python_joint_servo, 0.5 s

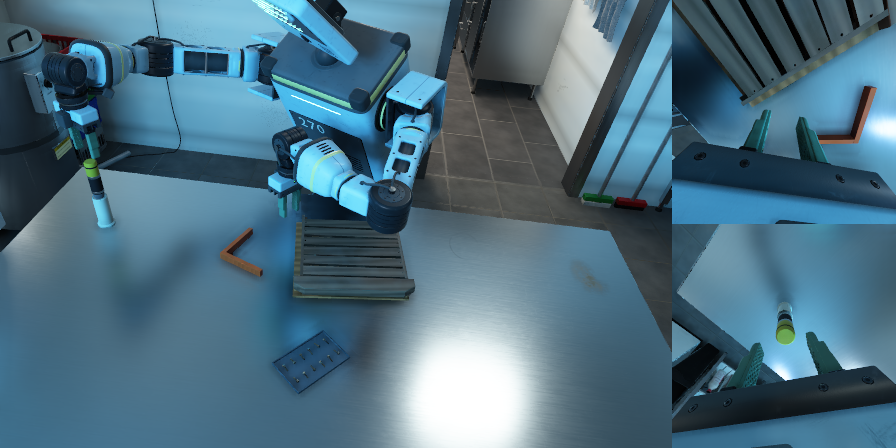R joints 128 40 -86 57 90 -102 18, 637 -378 244, 0 0 -100, 0 100 0, 60. L joints 108 25 -84 127 82 -97 3, 353 62 105, 0 0 -100, 99 -13 0, 36. Torso joints 371. Base. Camera 1197 753 937, -66 -42 -63, -58 81 7
right.servo_j([2.243, 0.691, -1.493, 0.997, 1.577, -1.783, 0.307])
right.gripper.move(0.060)
left.servo_j([1.881, 0.445, -1.470, 2.212, 1.427, -1.690, 0.051])
left.gripper.move(0.036)
torso.move(0.371)
base.move(0.000, 0.000, 0.000)

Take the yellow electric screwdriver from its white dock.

right.servo_j([2.219, 0.696, -1.491, 1.009, 1.568, -1.761, 0.314])
left.servo_j([1.882, 0.444, -1.469, 2.213, 1.429, -1.691, 0.051])
